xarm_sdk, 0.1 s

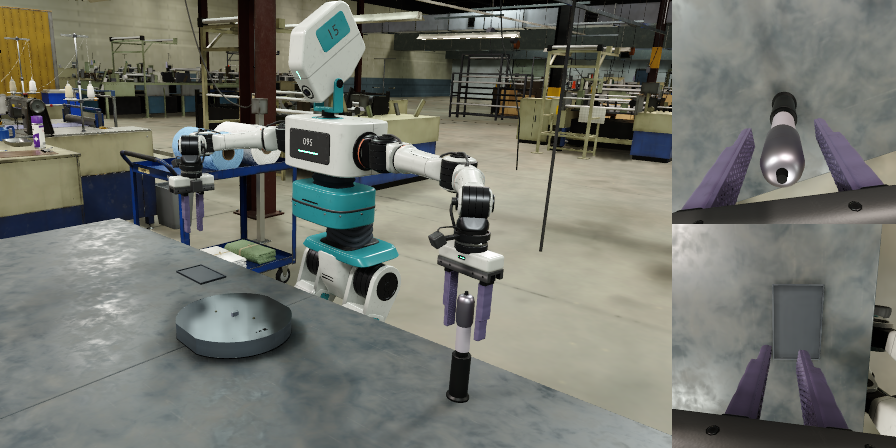R 450 -192 929, 0 0 -100, -100 5 0, 30. L 325 754 922, 0 1 -100, -9 -100 -1, 70. Base. Camera 1188 1342 1409, -63 -73 -27, -76 65 3
right.set_servo_cartesian([450.1, -192.0, 928.5, -179.9, 0.0, -92.8])
right.set_gripper_position(196)
left.set_servo_cartesian([324.8, 754.4, 921.6, -179.2, 0.3, -5.2])
left.set_gripper_position(462)
base.move(0.0, 0.0, 0.0)

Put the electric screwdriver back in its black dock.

right.set_servo_cartesian([450.1, -192.0, 928.6, -179.9, 0.0, -92.8])
left.set_servo_cartesian([325.3, 754.2, 921.8, -179.3, 0.3, -5.3])
base.move(0.1, -0.1, 0.0)
